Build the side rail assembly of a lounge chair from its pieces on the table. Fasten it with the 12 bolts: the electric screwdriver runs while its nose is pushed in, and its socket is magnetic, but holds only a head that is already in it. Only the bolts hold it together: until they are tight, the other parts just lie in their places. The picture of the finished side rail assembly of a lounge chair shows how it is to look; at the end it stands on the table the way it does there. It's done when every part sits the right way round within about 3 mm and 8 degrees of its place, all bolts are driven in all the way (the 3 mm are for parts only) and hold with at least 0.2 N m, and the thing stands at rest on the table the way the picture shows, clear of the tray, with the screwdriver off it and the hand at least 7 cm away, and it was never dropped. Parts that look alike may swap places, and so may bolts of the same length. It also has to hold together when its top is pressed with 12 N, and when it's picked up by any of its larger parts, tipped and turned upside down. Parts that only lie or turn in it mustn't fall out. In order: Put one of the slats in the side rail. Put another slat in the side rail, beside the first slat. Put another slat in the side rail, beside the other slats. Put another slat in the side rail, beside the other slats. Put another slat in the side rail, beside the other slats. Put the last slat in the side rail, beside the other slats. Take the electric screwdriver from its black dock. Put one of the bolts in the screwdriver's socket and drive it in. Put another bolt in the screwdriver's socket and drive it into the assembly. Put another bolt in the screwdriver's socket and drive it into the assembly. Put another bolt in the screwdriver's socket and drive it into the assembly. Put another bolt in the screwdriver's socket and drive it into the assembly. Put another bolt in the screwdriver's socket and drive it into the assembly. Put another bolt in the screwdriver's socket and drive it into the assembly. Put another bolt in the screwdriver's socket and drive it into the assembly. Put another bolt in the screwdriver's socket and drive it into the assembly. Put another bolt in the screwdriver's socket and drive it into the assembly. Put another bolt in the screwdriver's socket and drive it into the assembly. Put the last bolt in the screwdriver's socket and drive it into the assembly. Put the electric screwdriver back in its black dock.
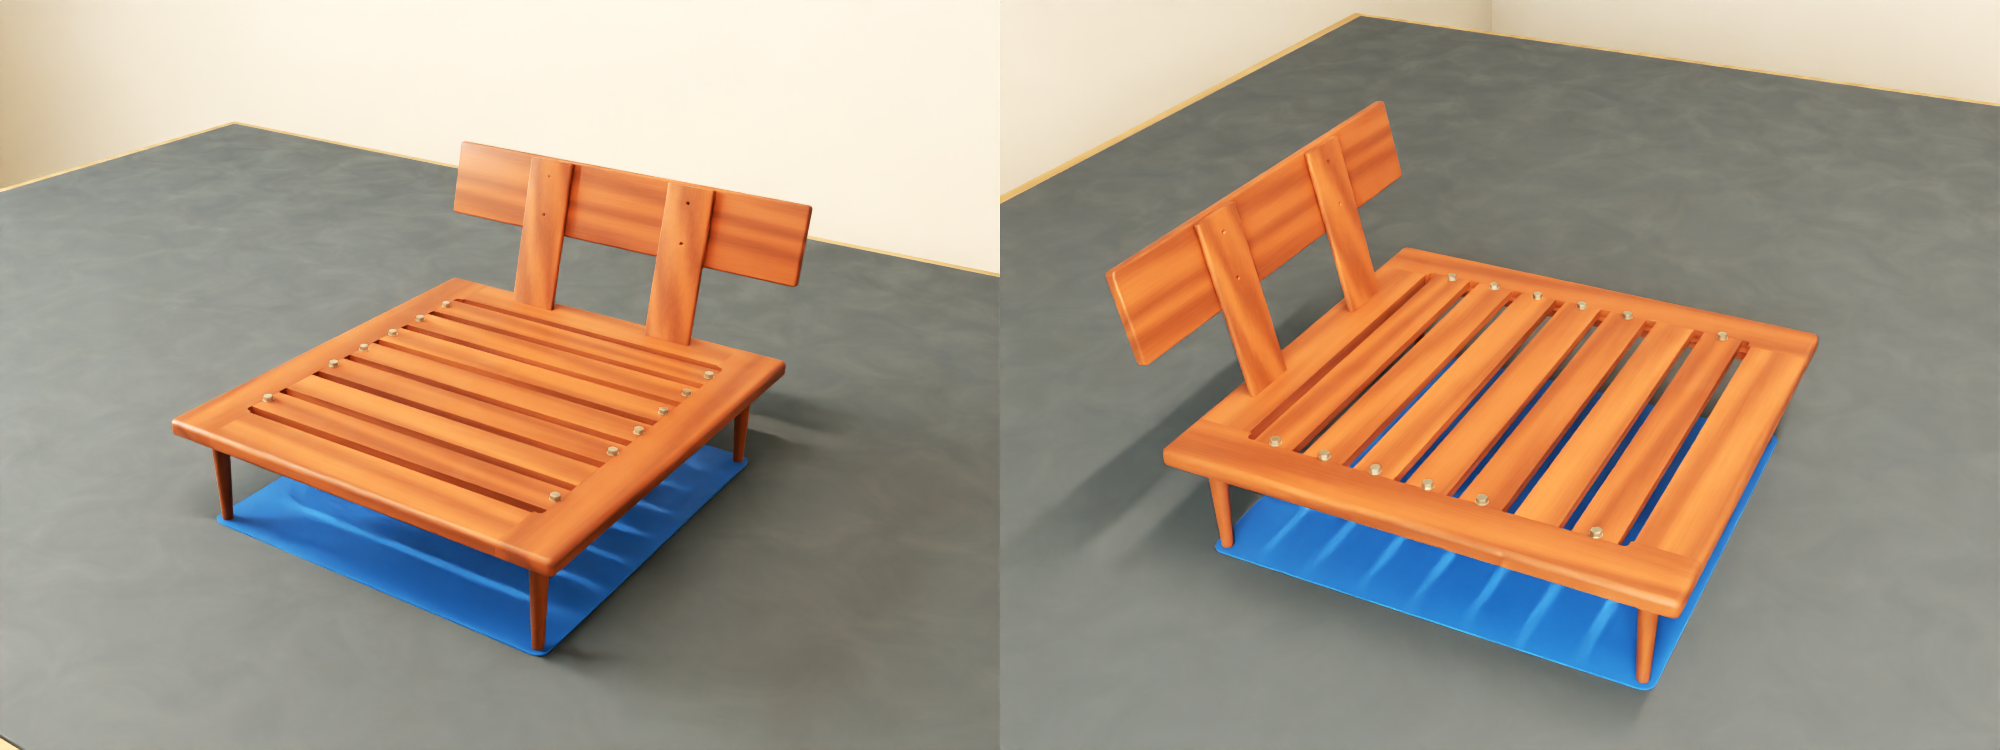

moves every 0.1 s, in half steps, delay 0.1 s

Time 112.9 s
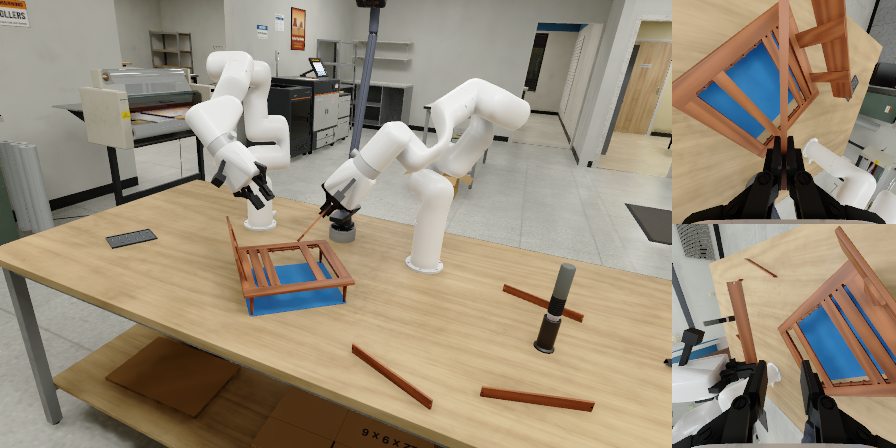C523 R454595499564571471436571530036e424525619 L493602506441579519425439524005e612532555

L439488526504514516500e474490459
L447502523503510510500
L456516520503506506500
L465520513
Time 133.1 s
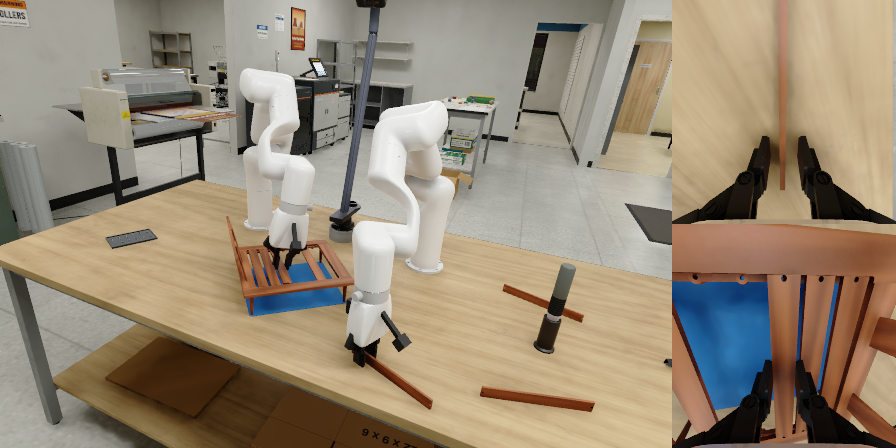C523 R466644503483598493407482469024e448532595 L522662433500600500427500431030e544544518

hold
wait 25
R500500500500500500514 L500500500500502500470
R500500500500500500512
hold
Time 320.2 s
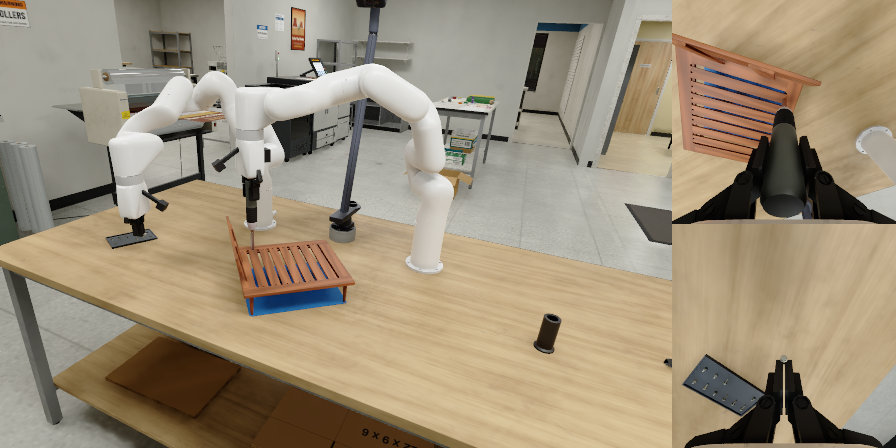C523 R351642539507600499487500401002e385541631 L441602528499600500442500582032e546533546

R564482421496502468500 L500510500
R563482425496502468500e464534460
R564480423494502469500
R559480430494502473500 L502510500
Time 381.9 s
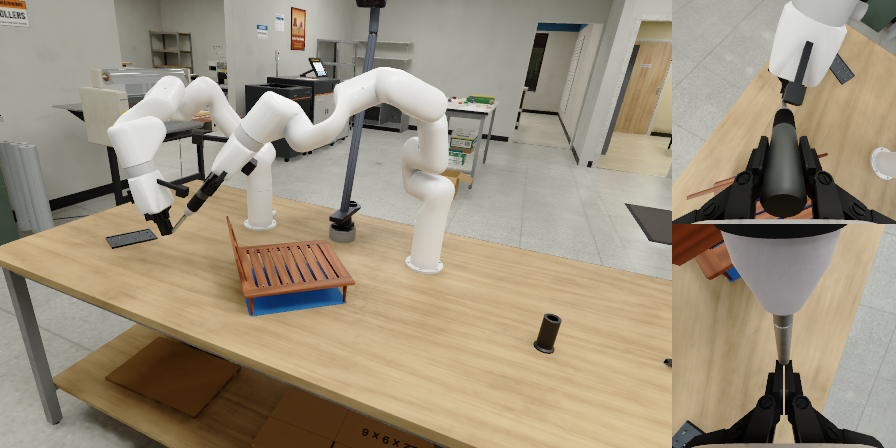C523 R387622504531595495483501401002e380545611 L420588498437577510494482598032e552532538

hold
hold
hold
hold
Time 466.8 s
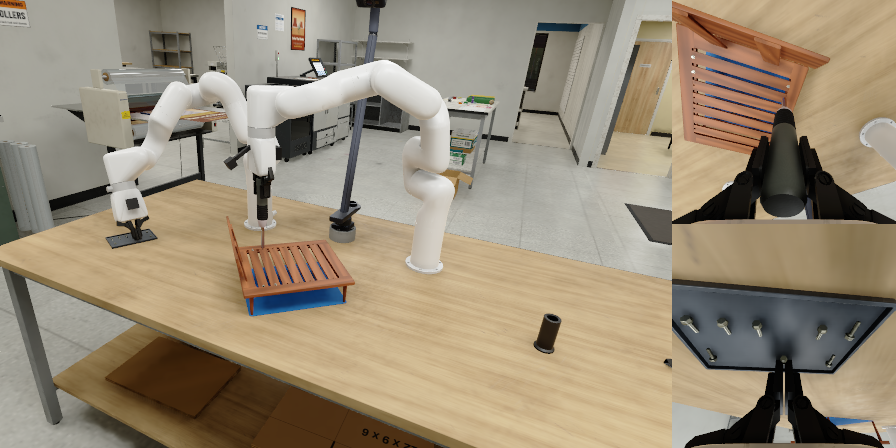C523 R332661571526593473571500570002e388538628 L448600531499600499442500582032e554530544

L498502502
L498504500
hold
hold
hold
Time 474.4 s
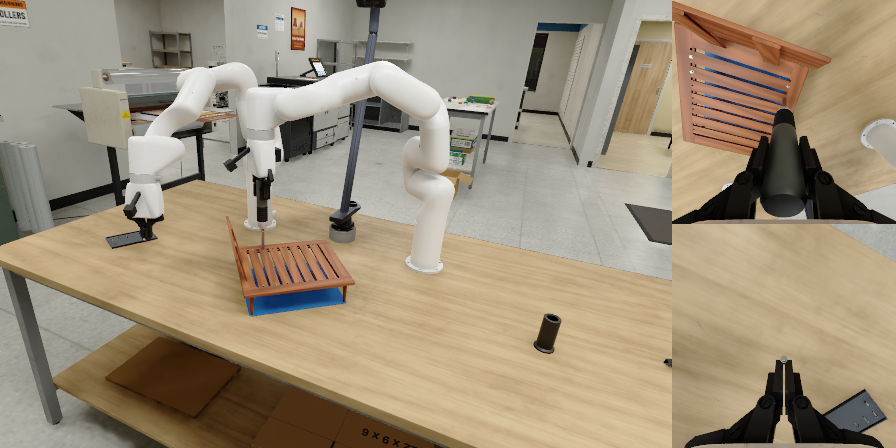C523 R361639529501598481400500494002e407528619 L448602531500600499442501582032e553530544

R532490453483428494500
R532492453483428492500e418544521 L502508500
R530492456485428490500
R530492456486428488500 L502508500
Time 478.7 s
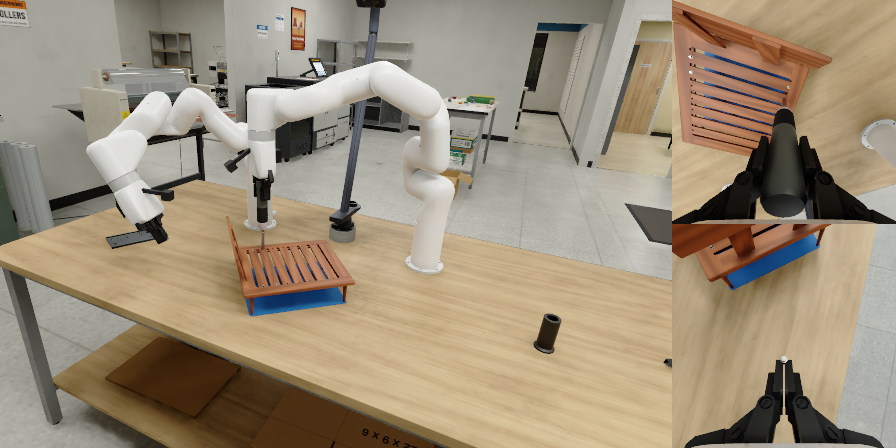C523 R382629505550586492483500401002e370556614 L448602531499600499442500582032e554530544

L502498500
L500490500
L500480500
L500462498502498500500
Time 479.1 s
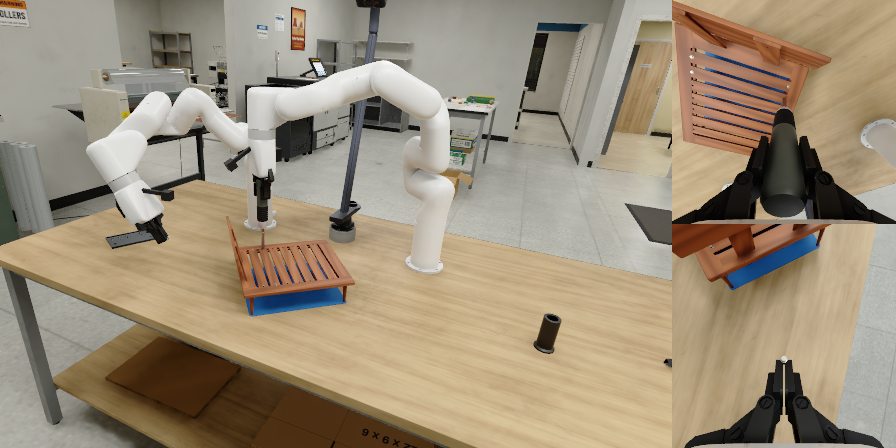C523 R382629505550586492483500401002e370556614 L448601531499600499442500582032e554530544

L501442494504494501500
L505436489507492507500
L508426483510488511500
L507416479510484513500
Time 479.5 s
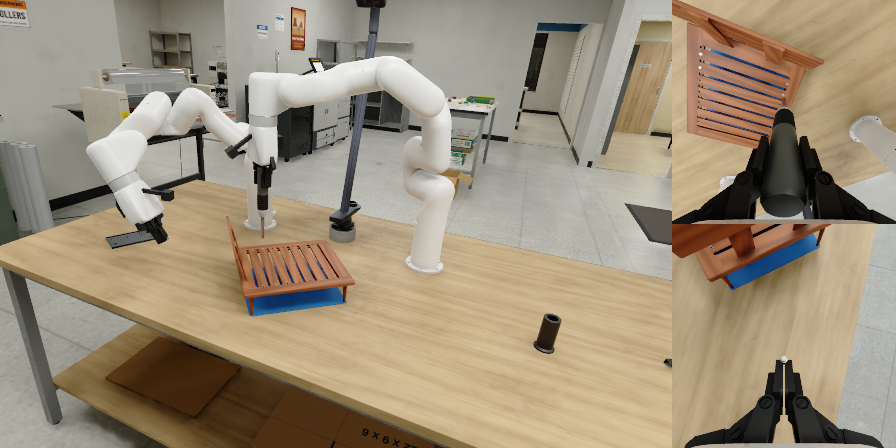C523 R382629505550586492483500401002e370556614 L449590529496600503439495579032e556529545

L509416475512480515500
L502422469515478518500
L493438461515476522500
L482464458517476522500
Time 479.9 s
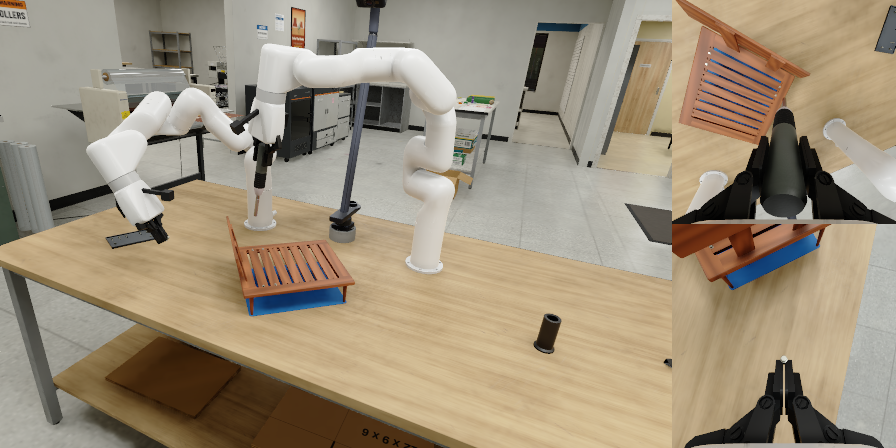C523 R382629505550586492483500401002e370556614 L450573523482598511429480567032e561527546

L472480455515474522500
L459500453513474522500
L451520450511476525500
L444532445509474525500
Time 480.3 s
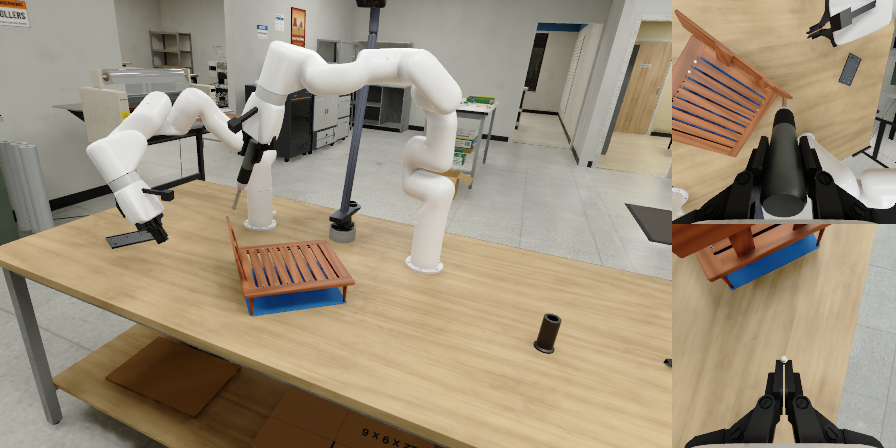C523 R382629505550586492483500401002e370556614 L442570514464592516423461550032e563527545

L441536449507476525500
L442534457505478524500
L444536457505480522500
L451534466504484518500
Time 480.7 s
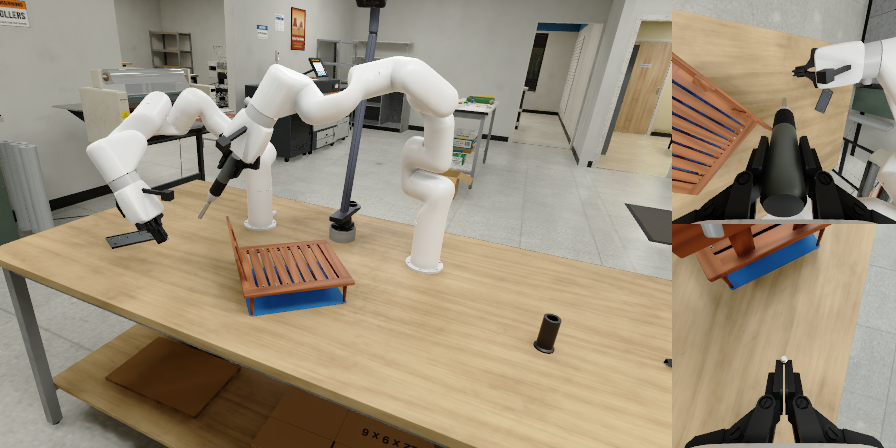C523 R382629505550586492483500401002e370556614 L430578503446583513424445534032e560528541

L461530477502488514500
L468524488501492510500
L477522495501496506500
L484516498
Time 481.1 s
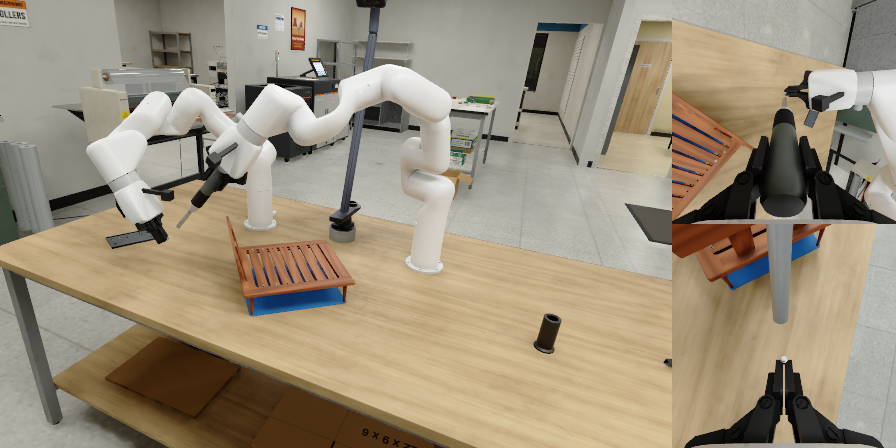C523 R382629505550586492483500401002e370556614 L422585498439578511426438526032e555531537

L490508501e491502505
L494504503500500502500
hold
hold
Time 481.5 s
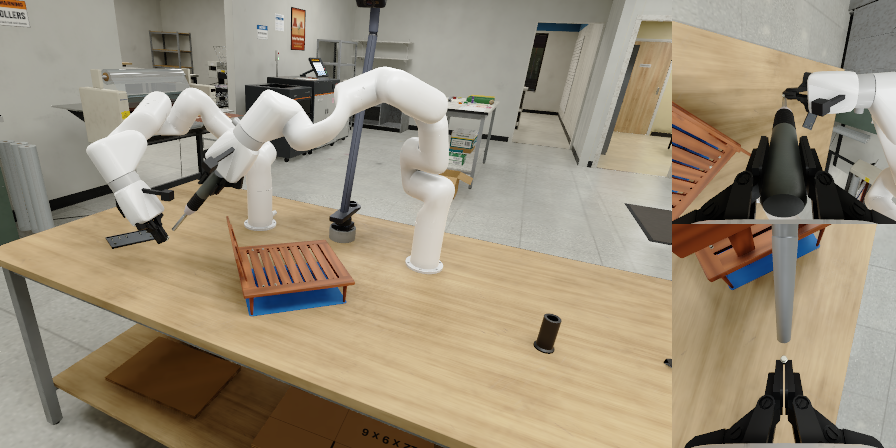C523 R382629505550586492483500401002e370556614 L420587498438577510427437526032e552532537

L500498502
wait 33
R502496498
R504490497
R510484497e510488497
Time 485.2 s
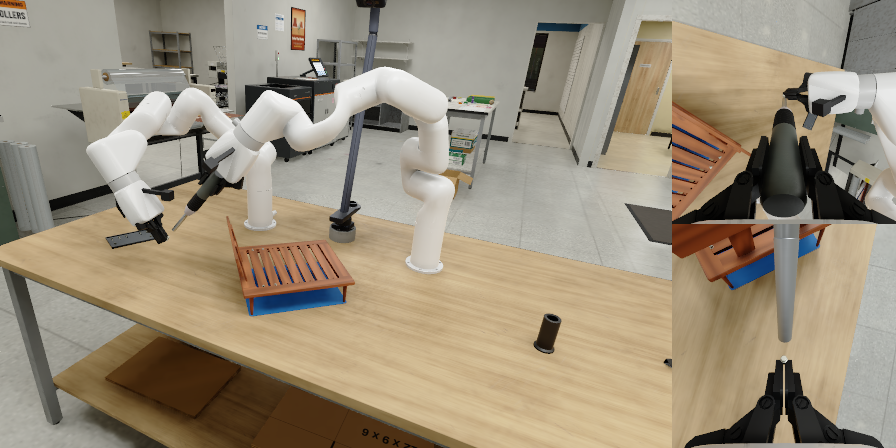C523 R382629505550586492483500401002e370556614 L420587498438577510426437526032e552532537

R512482498
R512482496
R508486497
R506488497
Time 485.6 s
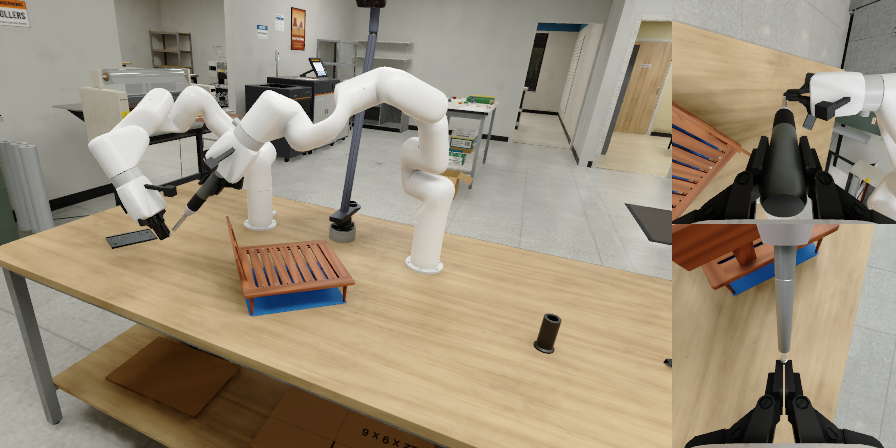C523 R385625504550586492483500401002e372553613 L420587498438577510426437526032e552532537

R506492499
R504496499
R504494499
R504494499
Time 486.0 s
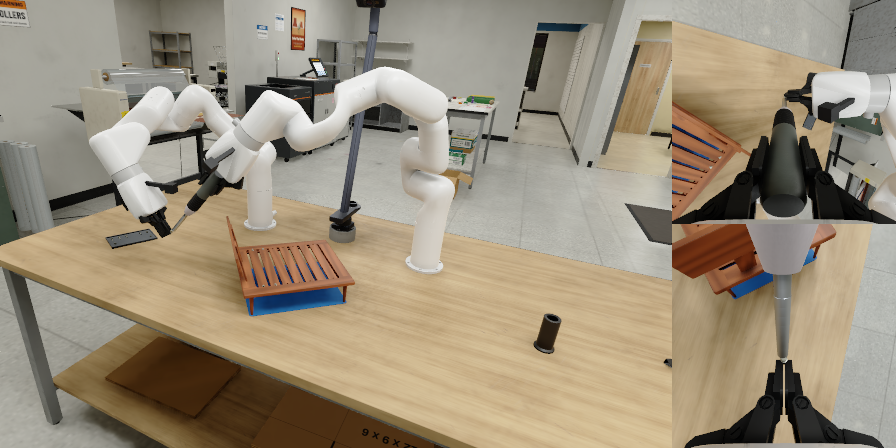C523 R386623504550586492483500401002e372553613 L420587498438577510426437526032e552532537

R502494500
R504498499
R504500499
R506502499
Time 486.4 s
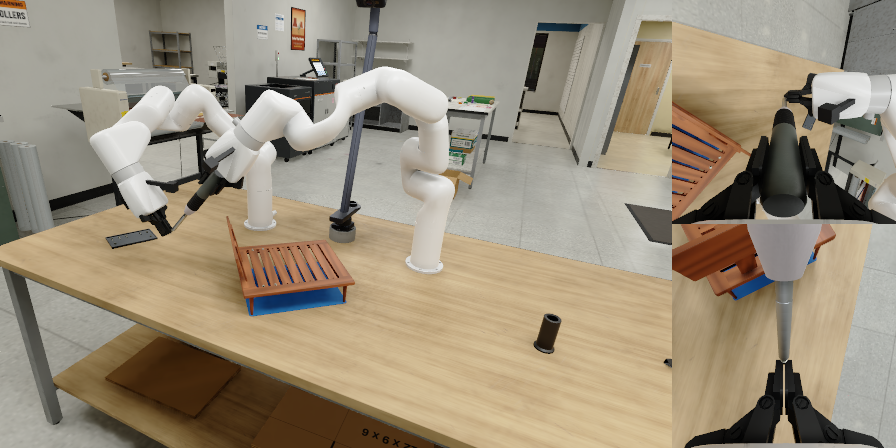C523 R386622504550586492483500401002e373552613 L420587498437577510427437526032e553532537

R506500499500500500500
R504500499501500506500
R502496500502500514500 L498500500498502502500
R502494500502500516500 L498498500490512503500
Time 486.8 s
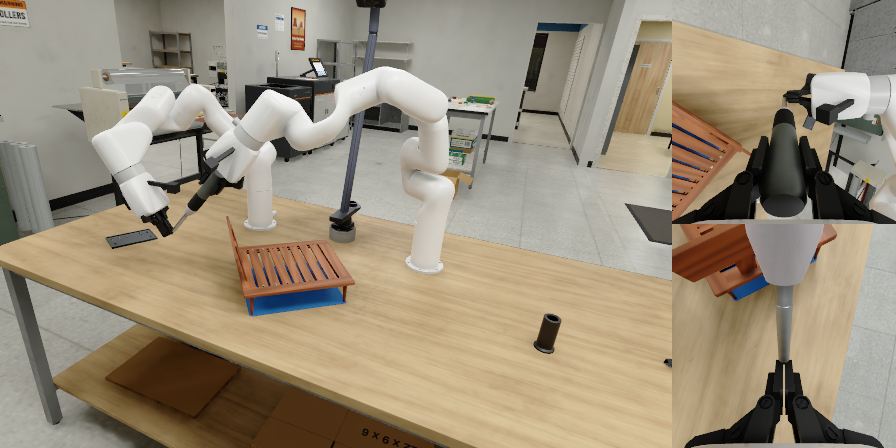C523 R387623504548587492483500401002e373552613 L421587498438578510426438526032e553532537

R502496500504500514500 L498498500483522506500
R500496500504500512500 L498500502477528507500
R500496500501500510500 L500498502477528507500
L498498502476530505500
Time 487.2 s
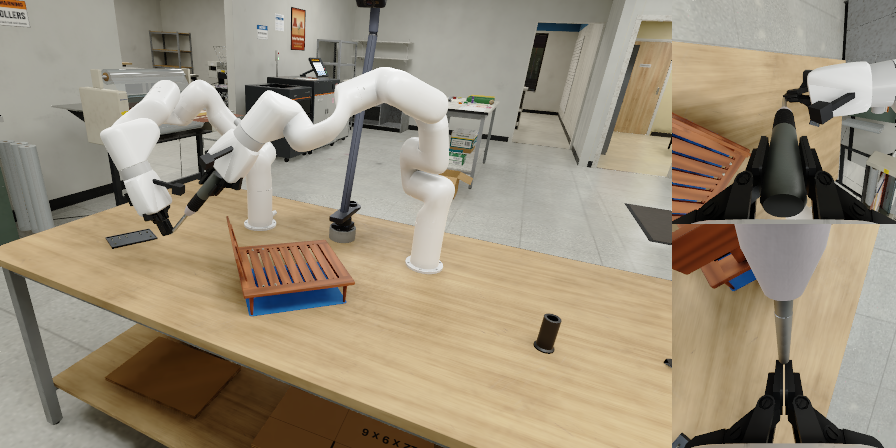C523 R387622504538592494483501401002e377548612 L420587498437577510433440543032e553532537

R500498500 L498498500478530505500
L498500500476528505500
R500500500500500500500 L500500502476528505500
L500500500476530505500
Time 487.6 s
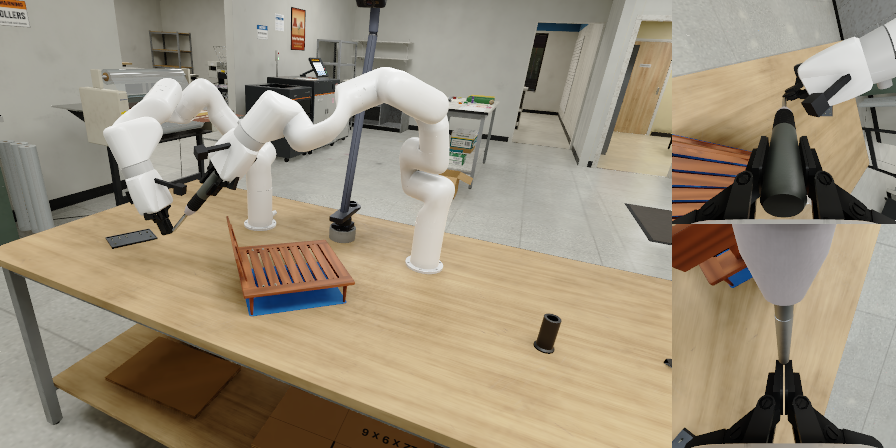C523 R387622504536593494483500401002e378547612 L420587498437577510447448567032e553532537

L500500498478530505500
L498498502476530505500
R500498500 L498498502476528505500
R498496500501500504500 L498498500478528505500
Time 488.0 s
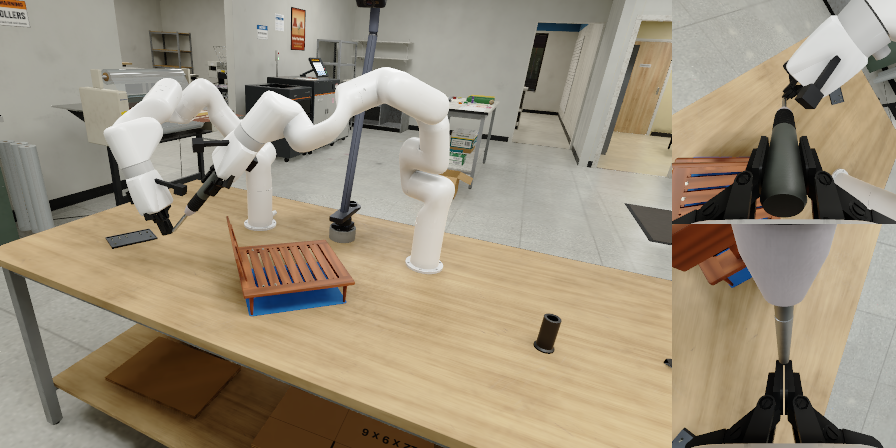C523 R387622504536593494483500401002e378547612 L420587498437577510465461585032e553532536

R498494500501500510500 L498500500478530505500
R500496500501500508500 L500500502476530505500
R500498500 L500500502476528505500
L500500502486518502500
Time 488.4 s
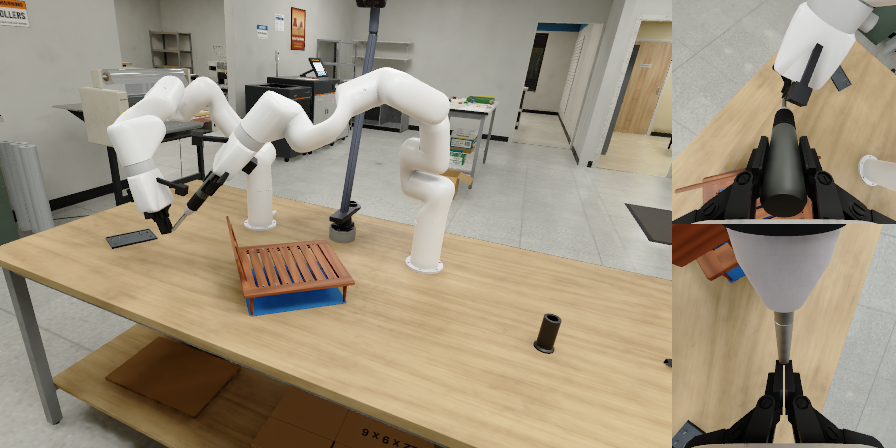C523 R387621504531595495483500401002e380545612 L420587498437577510487477596032e554532536

L500500500496506501500
L500500500
hold
hold
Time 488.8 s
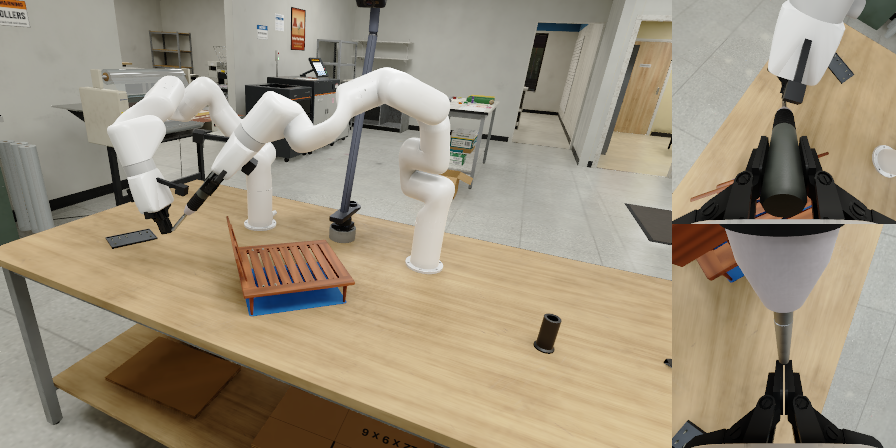C523 R387621504531595495483500401002e380545612 L420587498436576510495483598032e554532536

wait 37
R500500500500500500514
R500500500500500500503
hold
hold
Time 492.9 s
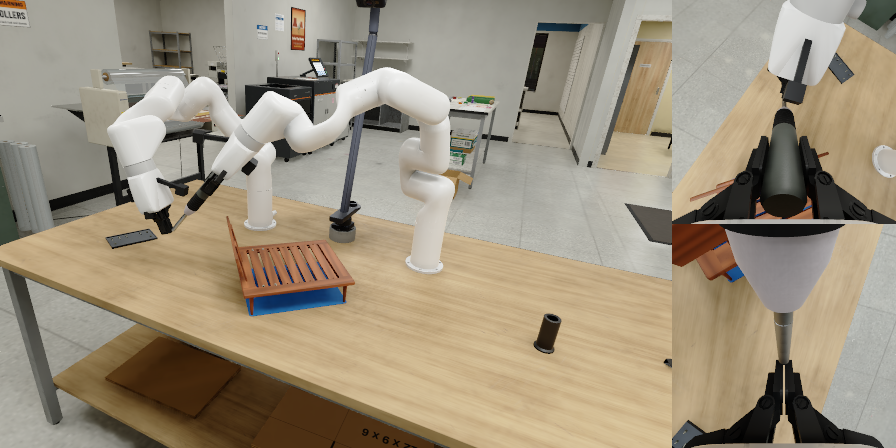C523 R387621504531595495483500401007e380545612 L420587498437577510495483598032e554532536

R500500500
R500502500
R498504500 L502492500
R494508501 L506490499
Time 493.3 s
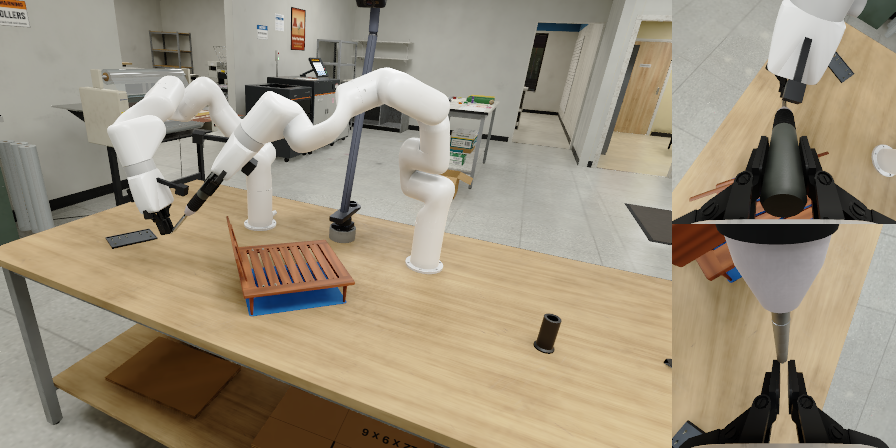C523 R387621504531595495483500401008e380545612 L420587498437577510495483598032e554532535

R486512504500506502500 L513486504500498500500
R481516511501516504500 L521482509499496496500
R474518520503528506500 L531474518499496494500
R467520527503540508500 L540466525499494492500
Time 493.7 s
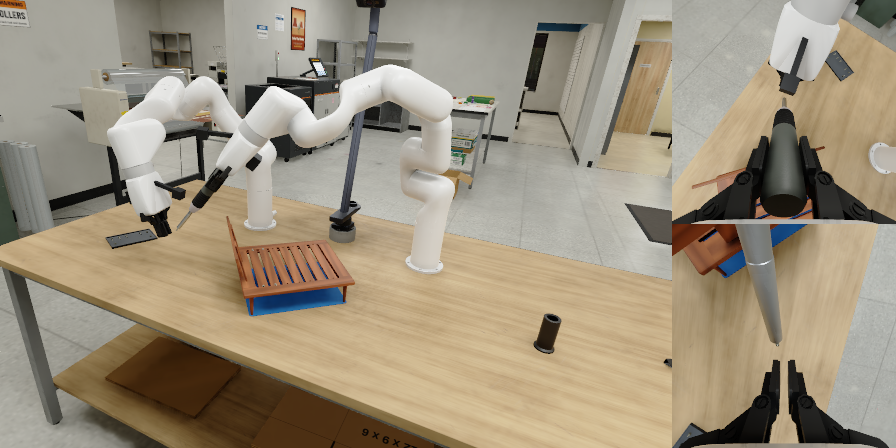C523 R384625505529595493475501403008e380545613 L424584500438578509492483598032e556530538

R460522536503554510500 L549464536498490488500
R457526544505566509500e554456529 L557460547498488484500
R454522549508574511500 L563458552497486480500
R451518555510580511500 L566460556499484478500
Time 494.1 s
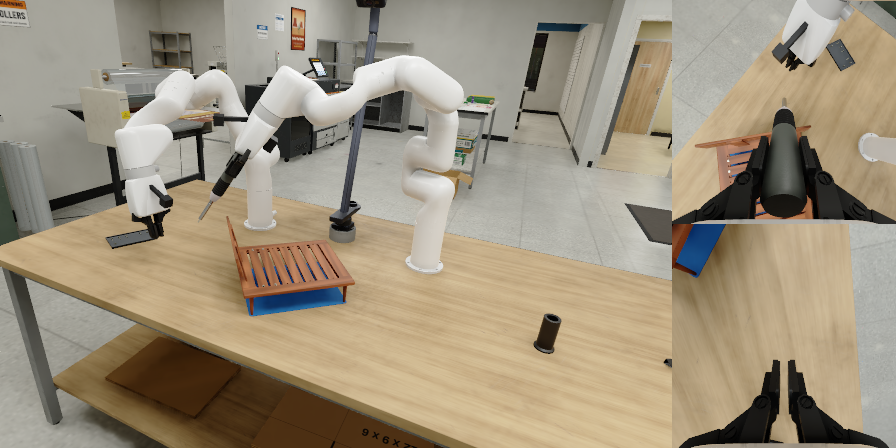C523 R375630514518598487436501423008e388538619 L435576508446584503483486597032e564527546

R447514559511584511500 L569458563501484478500
R449514559513584508500 L569458563501484478500
R451514557515582504500 L562470554501484478500
R448516561516584502500 L551486550501484476500
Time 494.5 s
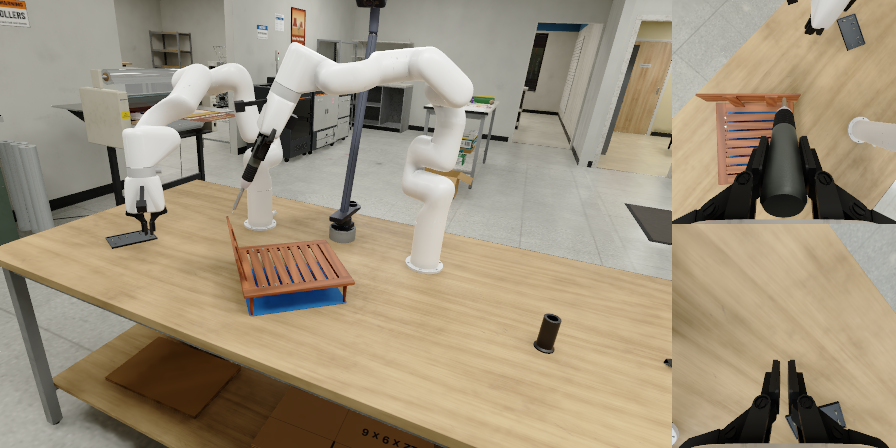C523 R364633526503599490403501476008e403530619 L450568521461592497469490594032e574525554

R449516559516584500500 L538506545503482473500
R453518555516584498500 L527526539504482473500
R453518555516582496500 L516550526505482475500
R455520554515582494500e473510497 L504566518505482475500
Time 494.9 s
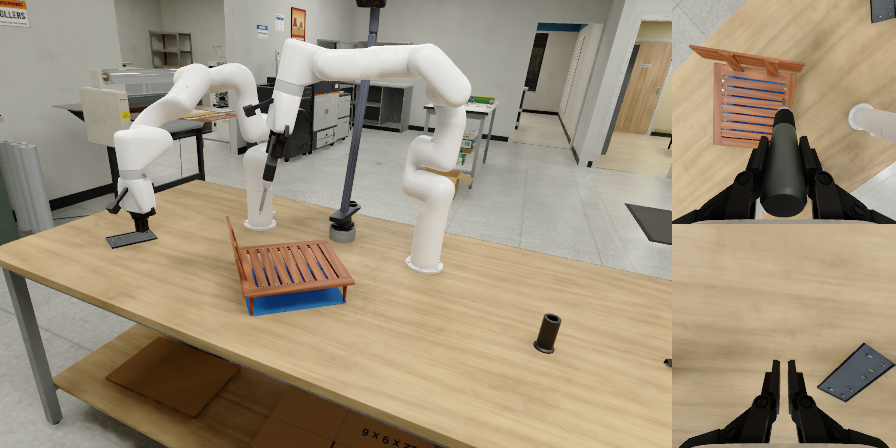C523 R352637539502600501408501539008e406529617 L458571530480598496455495589032e574525556

R453520557513582492500 L495572511507484477500
R455522558511584489500 L493574505506486481500
R453520559508582487500 L493564505504490487500
R455520556506582485500e465516513 L495552507503494492500
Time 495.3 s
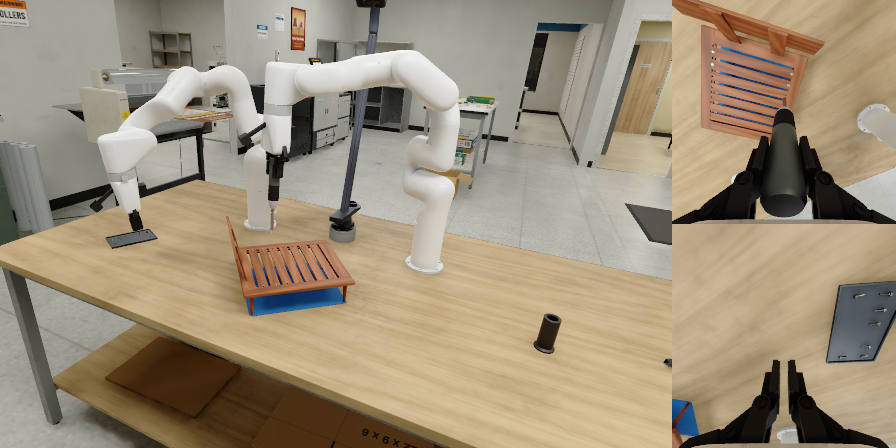C523 R342641551512599506449501586008e399531618 L457587533496600498444499583032e566526550

R455520556506584485500 L498538502501496494500
R458520550502582484500 L498524502502498498500
R456522550500582484500 L499516504
R454522549498580486500e481512521 L500510500
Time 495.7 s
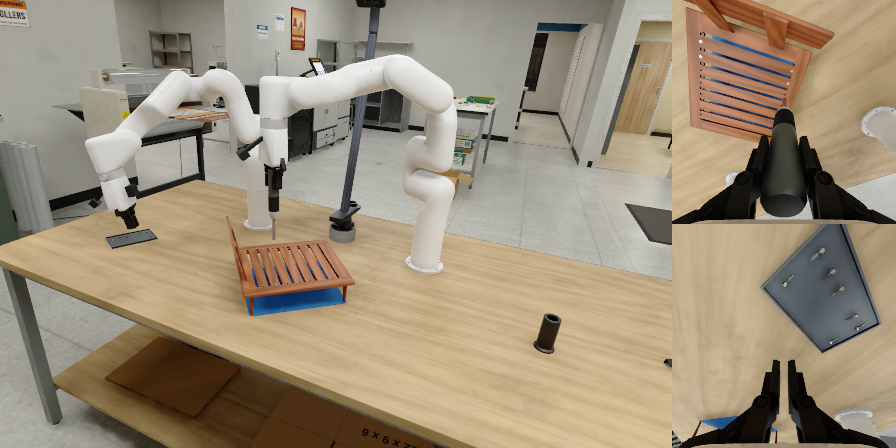C523 R333646563526597497510500600008e392535622 L456595534500600499442500582032e562527548

R459522542494574489500 L498502498
R463524539495562491500 L500500498
R470528534495550491500
R477524523495538495500
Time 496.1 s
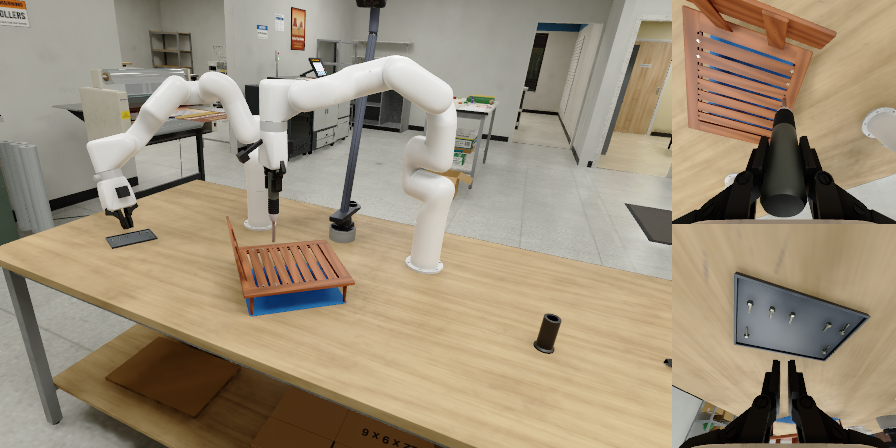C523 R324651572529594480558499581008e388538627 L456596533500600500442500582032e562527548

R484522518496526499500
R493520507498512500500
R496518503500506500500
R500514500e495504495
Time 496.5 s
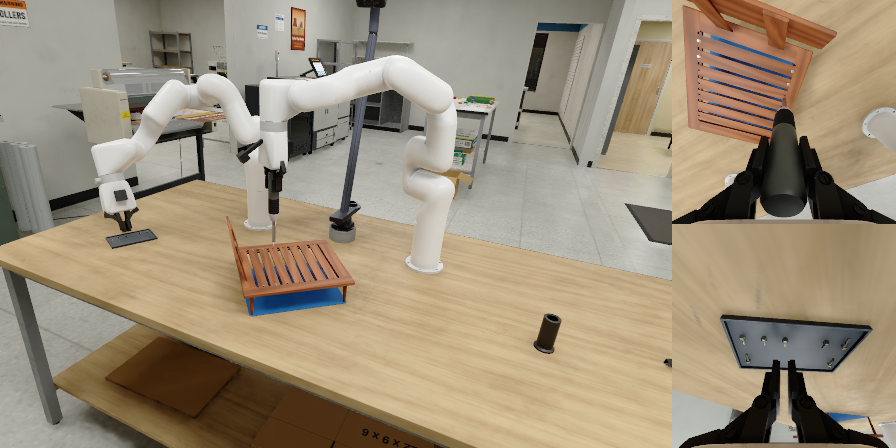C523 R321656575527593474571500570008e385540630 L456596533499600499442500582032e562527548

R500508500
hold
hold
hold
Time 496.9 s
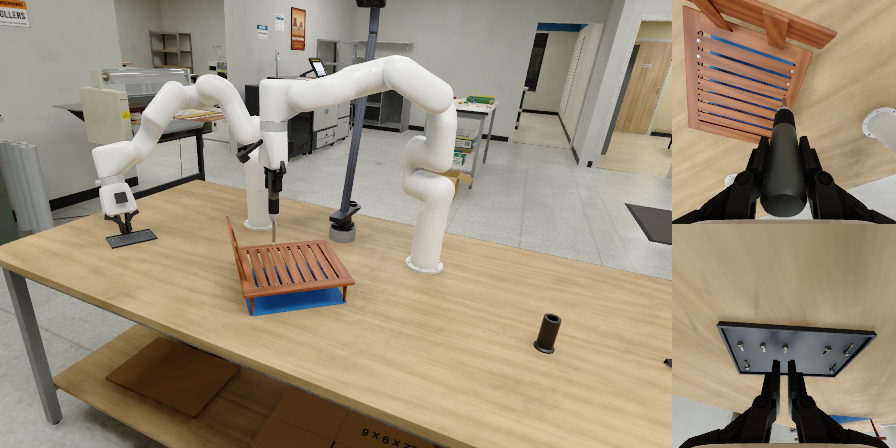C523 R321657575526593474572500570008e384541629 L456596533499600499442500582032e562527548

hold
hold
hold
hold
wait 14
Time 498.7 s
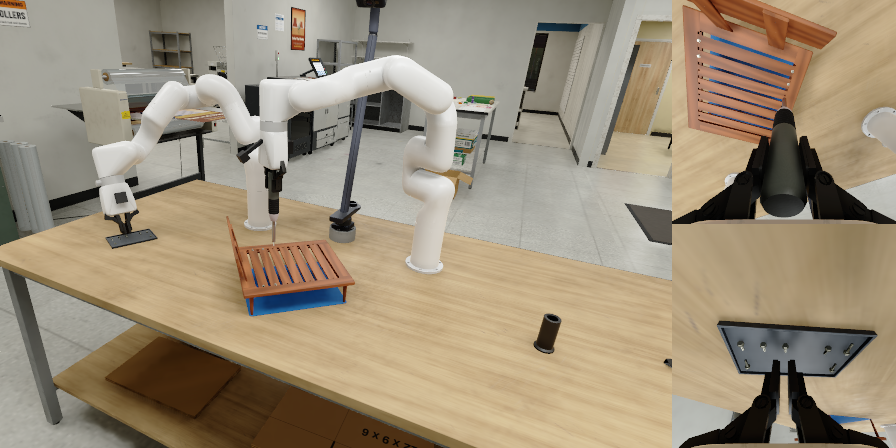C523 R321657575526593474571500570008e384541629 L456596533499600499442500582032e562527548

hold
hold
hold
hold
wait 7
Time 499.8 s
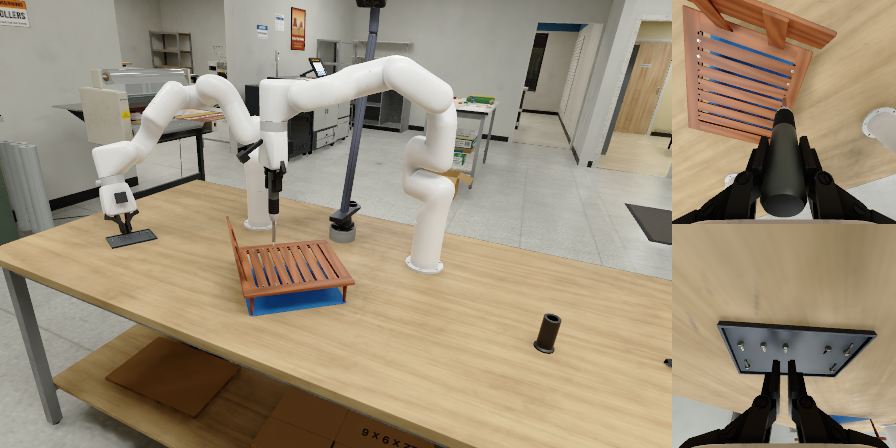C523 R321657575526593474571500570008e384541629 L456596533499600499442500582032e562527548

hold
hold
hold
hold
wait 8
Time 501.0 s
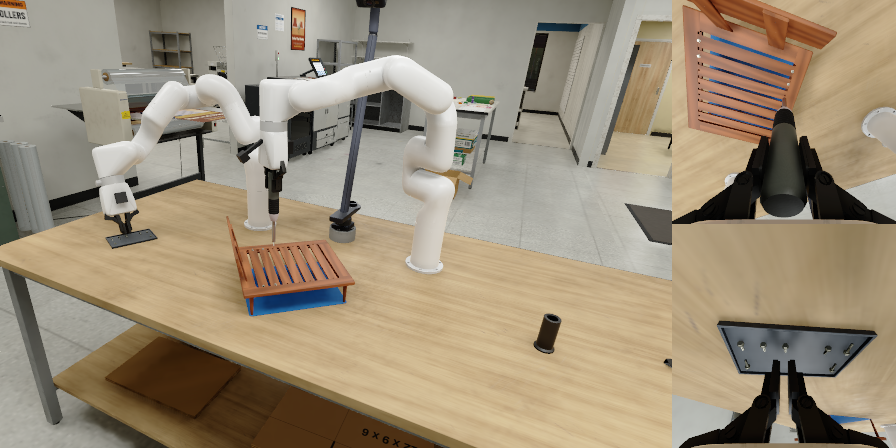C523 R321657575526593474571500570008e384541629 L456596533499600499442500582032e562527548

hold
hold
hold
hold
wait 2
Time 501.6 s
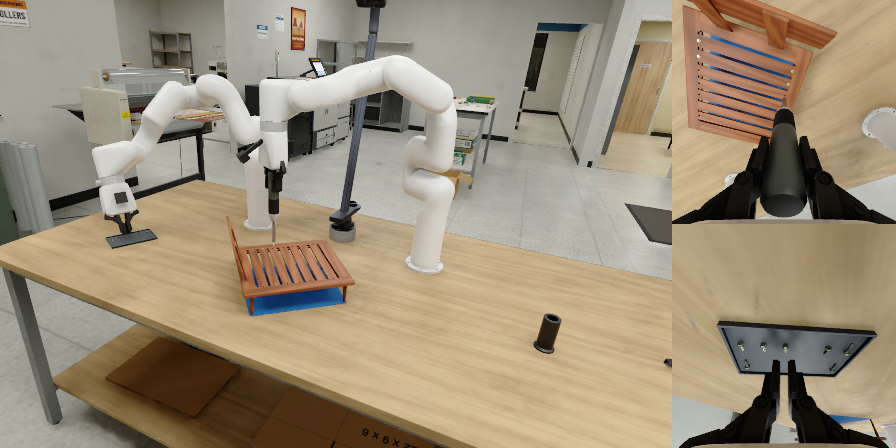C523 R321657575526593474571500570008e384541629 L456596533499600499442500582032e562527548

hold
hold
hold
hold
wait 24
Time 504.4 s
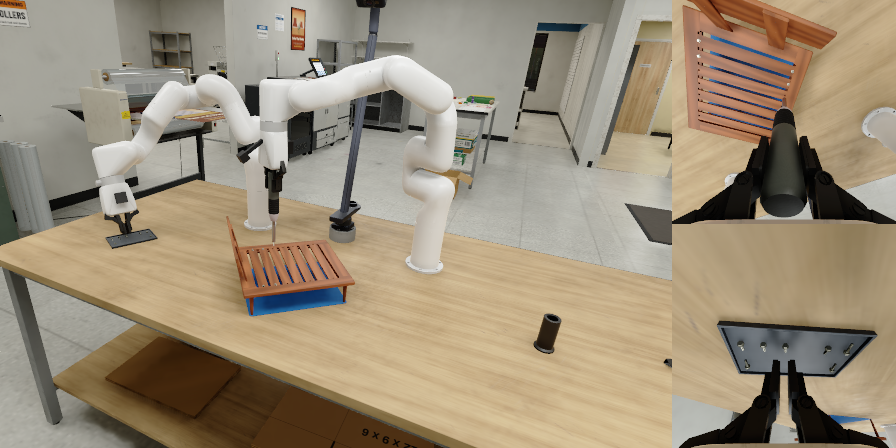C523 R321657575526593474571500570008e384541629 L456596533499600499442500582032e562527548

hold
hold
hold
hold
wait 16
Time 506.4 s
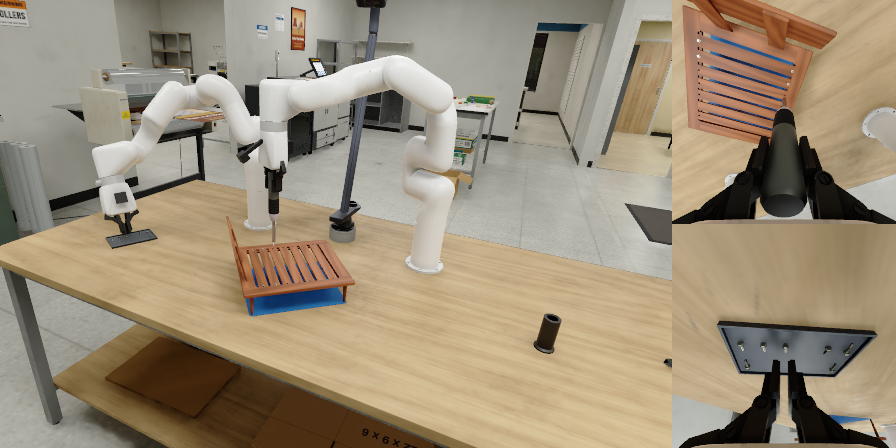C523 R321657575526593474571500570008e384541629 L456596533499600499442500582032e562527548

hold
hold
hold
hold
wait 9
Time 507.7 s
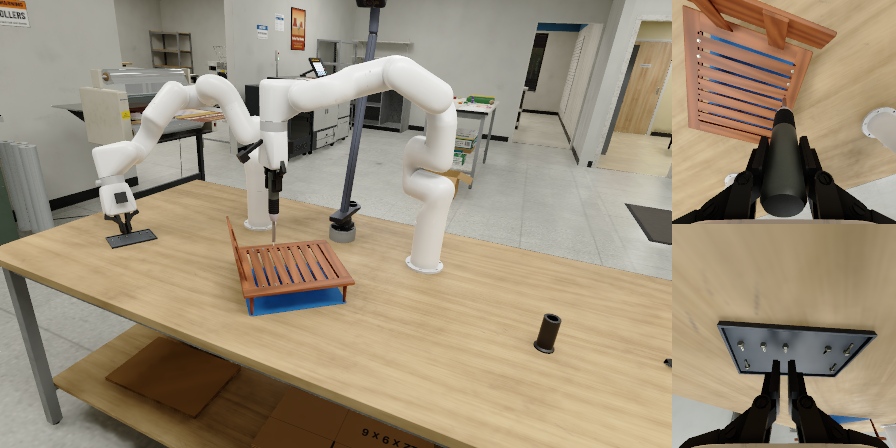C523 R321657575526593474571500570008e384541629 L456596533499600499442500582032e562527548

hold
hold
hold
hold
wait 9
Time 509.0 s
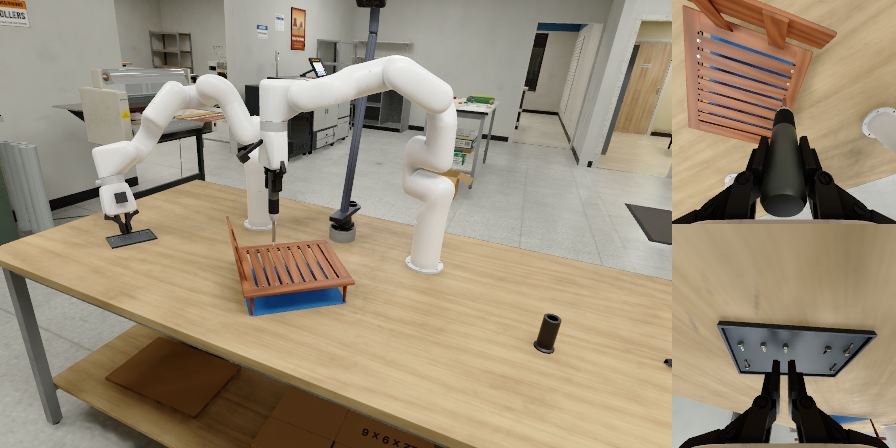C523 R321657575526593474571500570008e384541629 L456596533499600499442500582032e562527548

hold
hold
hold
hold
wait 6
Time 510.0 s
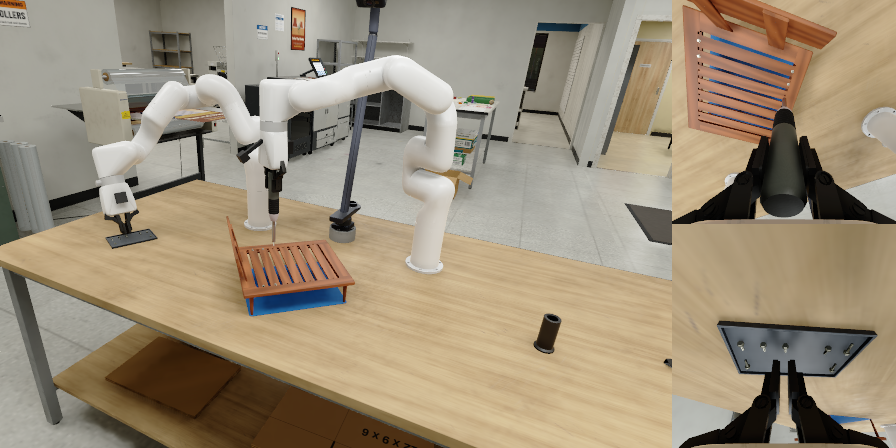C523 R321657575526593474571500570008e384541629 L456596533499600499442500582032e562527548

hold
hold
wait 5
R500504500 L498498500
R500508502 L498500500
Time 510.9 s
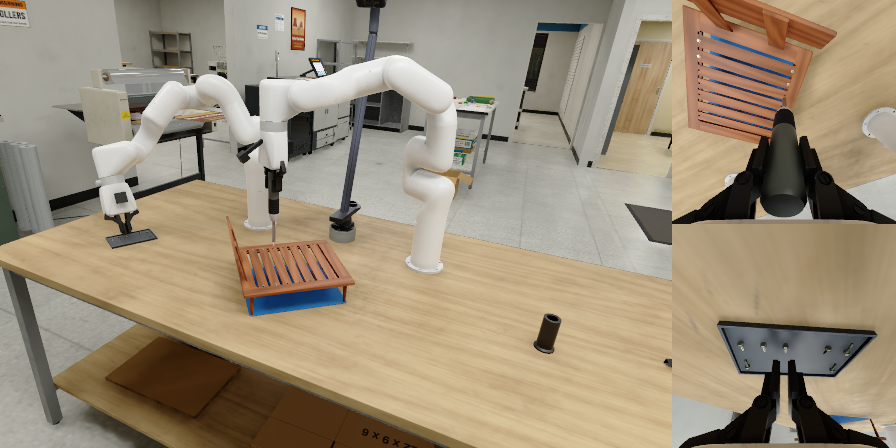C523 R321657575526593474571500570008e384541629 L456596533499600499442500582032e562527548

R500512502 L498504500
R500514502 L498508500
R500512502 L498508500
R500506500500498500500 L498506500
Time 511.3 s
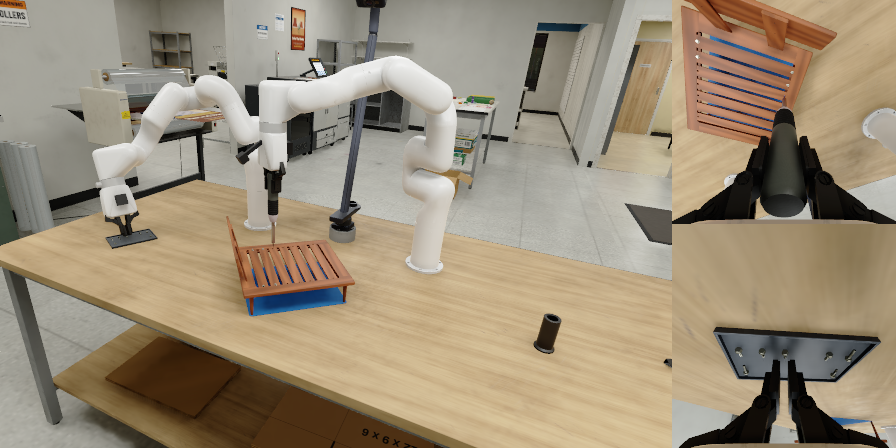C523 R321659576526593474571500570008e383542630 L456597533500600499442500582032e561527547

R498502500 L498502500
R500504502 L498502500
L498502500
L498502500
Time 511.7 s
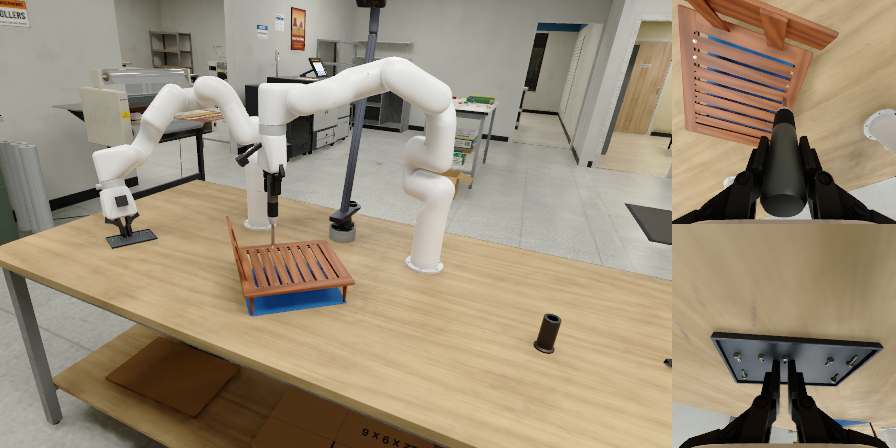C523 R321661576526593474571500571008e382542630 L455599533500600499442500582032e561527547

R500500500 L500502500
hold
hold
hold
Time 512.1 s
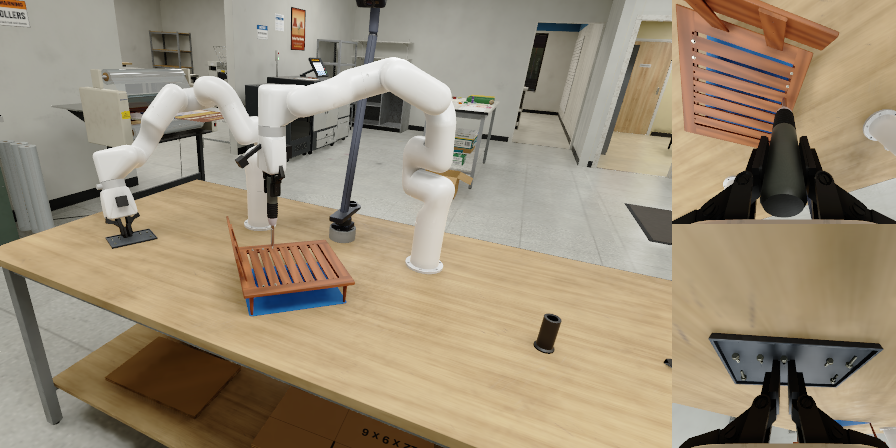C523 R321661576526593474571500571008e382542630 L455600533499600499442500582032e561527547

L500498500
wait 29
R500500500500500500492
L500500500
L500502500
hold
L500502500
